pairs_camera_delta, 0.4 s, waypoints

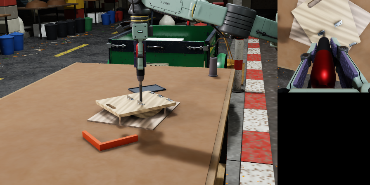R 6 -106 1398, 2 96 27, -4 -27 96, 29. Base. Camera 483, -2 -96 -28

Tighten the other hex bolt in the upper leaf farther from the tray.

position x=+0 y=+2 z=+0 rotation rx=+0.0 ry=-0.1 rz=+0.2 grip=-14 | base forward=+0 left=+0 turn_left=+0.0
